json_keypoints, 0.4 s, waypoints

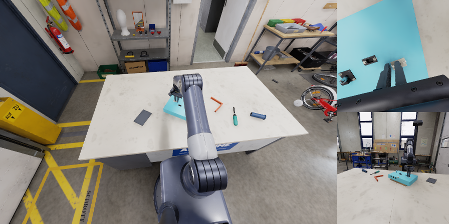R 685 1 80, -1 0 -100, 57 82 -1, 12. Base. Head -6 54. Camera 15 146 842, 58 -6 -81, -10 -99 0
{"arm": {"points": [686.6, 1.6, 200.2, 676.3, -11.6, 80.3, 694.3, 14.4, 80.1]}, "base": [0.0, 0.0, 0.000], "head": [-0.103, 0.941]}

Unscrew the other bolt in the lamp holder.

{"arm": {"points": [685.8, 1.7, 199.6, 669.4, -0.9, 79.8, 700.6, 4.0, 79.5]}}
